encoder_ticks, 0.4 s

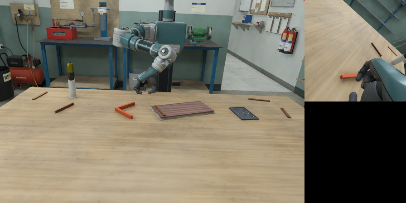R joints 90 22 -98 74 63 -106 132, 637 -135 123, 4 1 -100, 16 -99 0, 14, tips 17 26 106, 17 68 108, 6 44 74, -10 40 66, -22 39 60. Torso joints 620. Base. Camera 1689 -125 527, -92 2 -38, 1 100 4
3076,2294,933,2891,2770,840,3547,14,17,26,106,17,68,108,6,44,74,-10,40,66,-22,39,60,620,0,0,2048

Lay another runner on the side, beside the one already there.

3061,2425,933,2934,2759,835,3555,17,16,24,106,17,70,108,6,44,73,-9,40,65,-22,39,60,626,0,0,2048
